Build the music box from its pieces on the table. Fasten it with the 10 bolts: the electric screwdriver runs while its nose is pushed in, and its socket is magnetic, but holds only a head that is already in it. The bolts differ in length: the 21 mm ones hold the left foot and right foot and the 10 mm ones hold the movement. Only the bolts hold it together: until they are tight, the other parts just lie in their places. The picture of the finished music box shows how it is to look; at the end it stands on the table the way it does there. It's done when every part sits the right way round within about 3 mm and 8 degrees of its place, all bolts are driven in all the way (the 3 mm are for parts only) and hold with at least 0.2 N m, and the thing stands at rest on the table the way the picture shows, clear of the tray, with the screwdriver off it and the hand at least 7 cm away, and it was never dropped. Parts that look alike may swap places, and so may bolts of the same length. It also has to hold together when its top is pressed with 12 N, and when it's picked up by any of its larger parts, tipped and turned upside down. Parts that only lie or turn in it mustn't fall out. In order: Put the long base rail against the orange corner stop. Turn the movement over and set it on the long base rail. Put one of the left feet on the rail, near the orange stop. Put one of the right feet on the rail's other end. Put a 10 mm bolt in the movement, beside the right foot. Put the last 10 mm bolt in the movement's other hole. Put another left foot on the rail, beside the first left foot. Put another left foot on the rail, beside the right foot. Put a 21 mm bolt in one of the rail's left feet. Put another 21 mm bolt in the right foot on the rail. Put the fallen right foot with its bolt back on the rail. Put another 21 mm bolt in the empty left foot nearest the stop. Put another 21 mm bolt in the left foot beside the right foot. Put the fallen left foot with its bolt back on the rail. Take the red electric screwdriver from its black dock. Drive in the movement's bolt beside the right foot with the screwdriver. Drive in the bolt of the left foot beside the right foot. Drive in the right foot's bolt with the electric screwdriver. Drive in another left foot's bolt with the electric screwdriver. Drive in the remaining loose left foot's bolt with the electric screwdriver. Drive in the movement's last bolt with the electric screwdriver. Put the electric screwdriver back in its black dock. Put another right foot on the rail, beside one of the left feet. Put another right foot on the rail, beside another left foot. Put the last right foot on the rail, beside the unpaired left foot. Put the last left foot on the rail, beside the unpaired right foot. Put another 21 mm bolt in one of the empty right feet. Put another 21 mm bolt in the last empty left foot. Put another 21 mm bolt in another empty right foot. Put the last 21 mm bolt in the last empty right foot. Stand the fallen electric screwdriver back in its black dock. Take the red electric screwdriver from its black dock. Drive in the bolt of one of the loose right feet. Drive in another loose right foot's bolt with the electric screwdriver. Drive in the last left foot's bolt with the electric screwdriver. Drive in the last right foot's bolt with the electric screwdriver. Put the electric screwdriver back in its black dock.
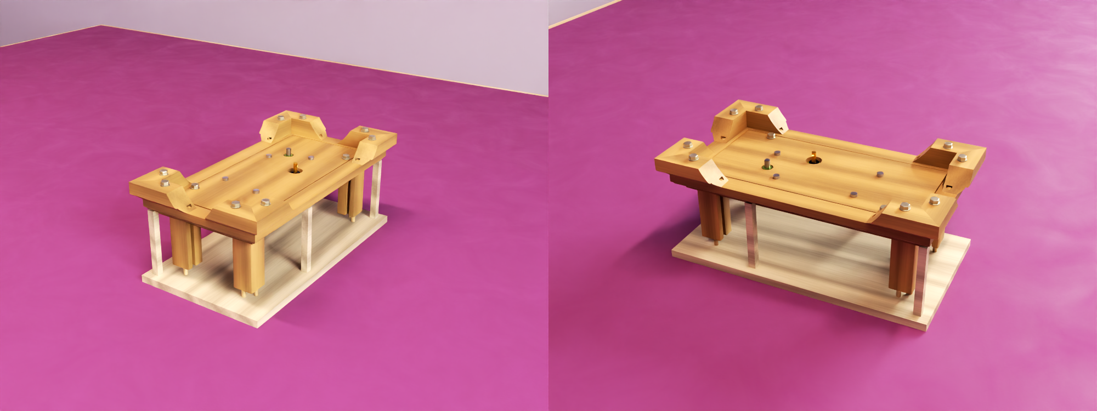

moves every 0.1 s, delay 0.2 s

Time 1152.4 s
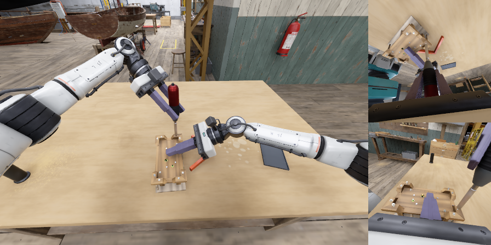C543 R487605322411545492491500600000e607561285 L498573341564569466547500588036e425540297

L501492500
L501493501
L501495501
hold
hold
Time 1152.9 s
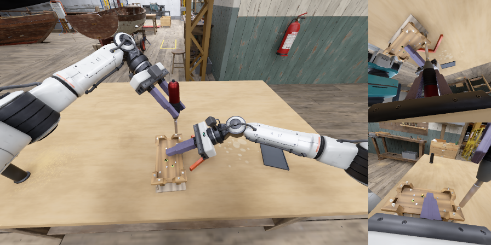C543 R487605322411545492491500600000e607561285 L499570341564569466548500588036e425539297

hold
hold
hold
hold
hold
